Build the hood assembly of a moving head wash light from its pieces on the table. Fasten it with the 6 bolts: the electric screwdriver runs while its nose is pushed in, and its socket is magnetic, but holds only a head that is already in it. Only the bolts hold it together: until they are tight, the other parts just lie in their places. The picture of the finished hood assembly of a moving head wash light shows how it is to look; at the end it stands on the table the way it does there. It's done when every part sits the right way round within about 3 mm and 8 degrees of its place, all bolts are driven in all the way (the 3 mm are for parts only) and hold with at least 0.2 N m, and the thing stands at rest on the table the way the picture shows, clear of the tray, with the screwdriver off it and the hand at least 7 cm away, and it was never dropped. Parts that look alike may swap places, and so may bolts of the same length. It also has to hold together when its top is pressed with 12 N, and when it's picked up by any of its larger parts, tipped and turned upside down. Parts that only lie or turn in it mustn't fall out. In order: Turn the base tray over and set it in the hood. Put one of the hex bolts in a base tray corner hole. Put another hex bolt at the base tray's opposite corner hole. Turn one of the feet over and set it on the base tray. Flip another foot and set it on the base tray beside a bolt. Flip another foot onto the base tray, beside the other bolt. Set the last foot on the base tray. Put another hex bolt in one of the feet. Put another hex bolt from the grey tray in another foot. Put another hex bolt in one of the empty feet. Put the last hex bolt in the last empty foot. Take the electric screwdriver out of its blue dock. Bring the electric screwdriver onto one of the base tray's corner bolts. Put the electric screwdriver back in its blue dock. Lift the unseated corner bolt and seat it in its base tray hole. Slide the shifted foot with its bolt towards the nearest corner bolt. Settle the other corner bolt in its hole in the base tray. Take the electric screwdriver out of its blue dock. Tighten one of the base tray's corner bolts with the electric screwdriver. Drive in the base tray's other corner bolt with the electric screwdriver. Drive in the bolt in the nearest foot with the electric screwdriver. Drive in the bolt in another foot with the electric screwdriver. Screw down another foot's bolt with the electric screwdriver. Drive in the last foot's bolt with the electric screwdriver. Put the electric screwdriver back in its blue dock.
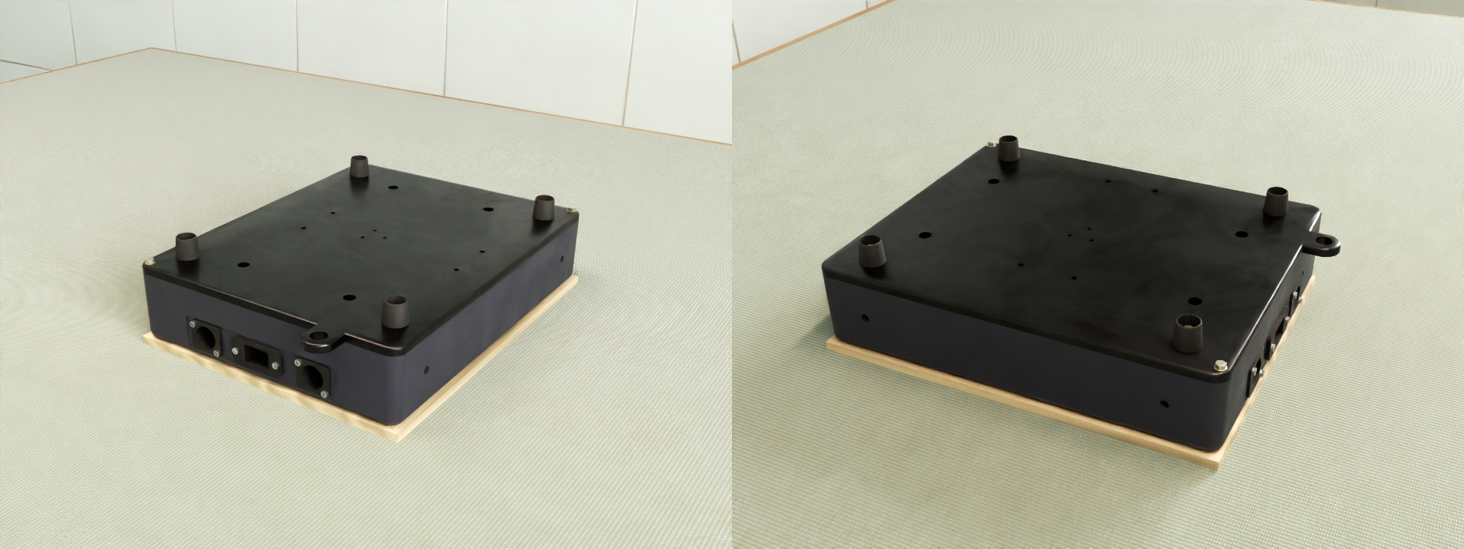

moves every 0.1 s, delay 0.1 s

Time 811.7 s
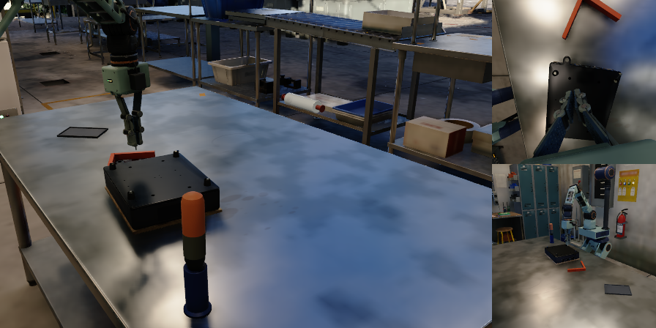C522 R432594523502600498558500581004e414491446

R507496449498474499500
R507500448498474499500
R508503449498473499500
R509507449499473499500
R507509451499475499500
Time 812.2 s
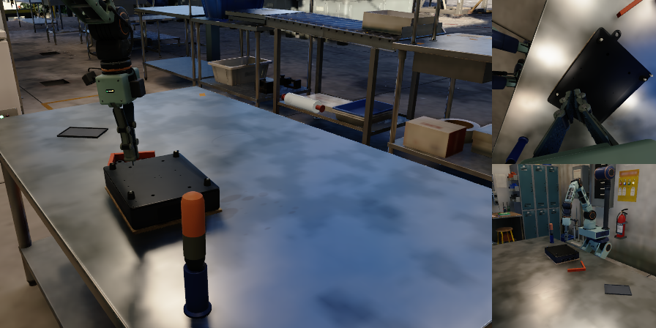C522 R436594495505600498511501599004e411479425

R505512455499477499500
R505515462499481499500
R504515472499486499500
R503514483500491499500
R502511491500495500500
